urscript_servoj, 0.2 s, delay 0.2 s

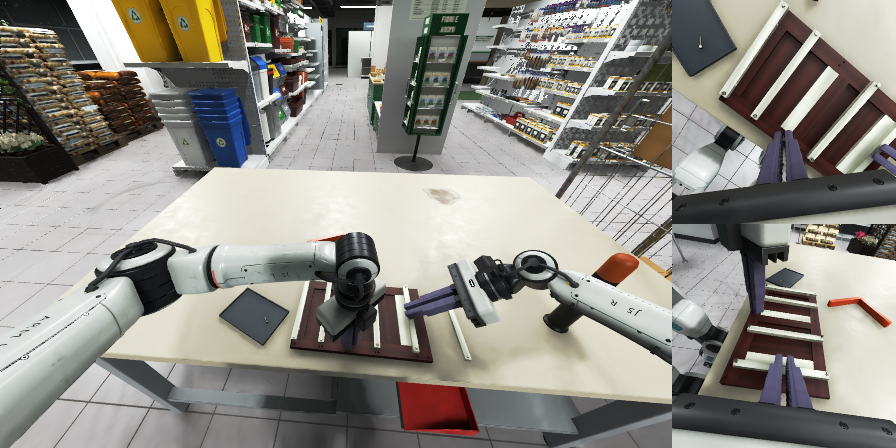R joints 52 56 -68 91 -63 58 -75, 466 -152 38, 2 75 -66, 100 -2 1, 7. L joints 71 12 -85 98 -108 94 129, 389 -6 31, 0 1 -100, 70 -71 0, 6. Torso joints 312. Base. Head 4 38. Camera 155 6 534, 79 6 -61, 7 -100 0
servoj([0.9125, 0.9826, -1.1921, 1.5873, -1.1005, 1.0085, -1.3023]) # right
rq_move(241) # right
servoj([1.2391, 0.2174, -1.4823, 1.7145, -1.8934, 1.6368, 2.2535]) # left
rq_move(243) # left
set_torso([0.312])
set_base([0.000, 0.000, 0.0000])
set_head([0.0707, 0.6622])

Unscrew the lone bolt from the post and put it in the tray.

servoj([0.9108, 0.9787, -1.2010, 1.5829, -1.1125, 1.0084, -1.2961]) # right
rq_move(238) # right
servoj([1.2293, 0.2208, -1.4684, 1.7113, -1.8923, 1.6375, 2.3334]) # left
rq_move(255) # left
set_base([0.000, 0.000, -0.0003])
set_head([0.0688, 0.6622])
